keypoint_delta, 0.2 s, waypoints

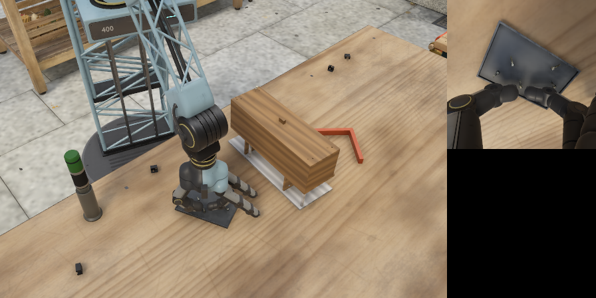R -48 857 649, -1 100 1, 100 1 6, 8, tips 0 -17 158, 30 125 157, 0 15 160, -30 124 157. Base. Camera 1638, 0 71 71, 100 0 0

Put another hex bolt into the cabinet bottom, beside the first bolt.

R500505500496500500505500500t500500500i500500500m500499500r500499501 B500500500
